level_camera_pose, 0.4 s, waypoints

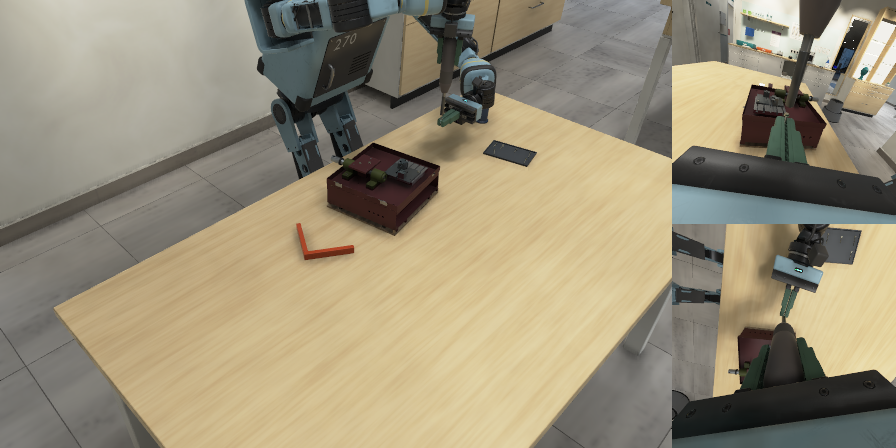R 309 646 1548, 0 100 0, 96 0 -27, 36. L 316 844 1555, -71 9 -69, -70 -1 72, 2. Base. Camera 1768, 0 62 78, 100 0 0
R577662637500600500596500473036 L579711639429509431430499572002 B500500500

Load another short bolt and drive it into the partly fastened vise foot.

R577664637500600500596500473000 L579711639429509431430499572000
